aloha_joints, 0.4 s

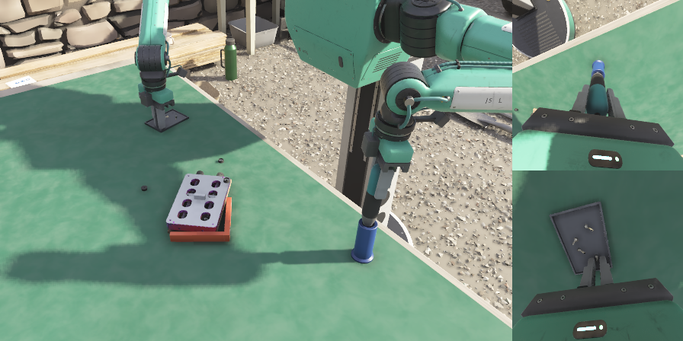R joints 89 59 -117 113 -102 65 -134, 491 -310 775, 0 0 -100, -19 98 0, 10. L joints 74 96 -75 135 91 -85 8, 363 424 952, 4 -4 -100, 51 86 -1, 33. Torso joints 597. Base. Camera 975 887 1527, -46 -66 -59, -82 57 0
[1.300, 1.669, -1.301, 2.350, 1.580, -1.492, 0.145, 0.30, 1.552, 1.025, -2.035, 1.981, -1.787, 1.135, -2.330, 0.09, 0.597, 0.000, 0.000, 0.000]

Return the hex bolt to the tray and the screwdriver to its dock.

[1.295, 1.662, -1.300, 2.348, 1.576, -1.496, 0.146, 0.00, 1.551, 1.025, -2.035, 1.981, -1.789, 1.133, -2.330, 0.09, 0.597, 0.000, 0.000, 0.000]
